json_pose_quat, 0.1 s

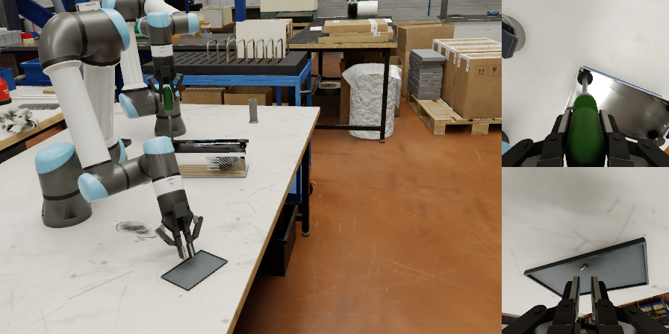R 537 -604 45, 34 -37 -86, 74 67 0, 13. L 247 23 281, 1 -1 -100, 87 50 0, 30. Camera 982 -1584 703, -24 89 -38, 97 24 -4
{"right": {"position": [0.537, -0.604, 0.045], "rotation": [0.238, 0.389, 0.884, -0.107], "gripper": 0.013}, "left": {"position": [0.247, 0.023, 0.281], "rotation": [0.008, 0.501, 0.866, -0.003], "gripper": 0.030}}

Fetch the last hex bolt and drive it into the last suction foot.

{"left": {"position": [0.247, 0.023, 0.278], "gripper": 0.000}}
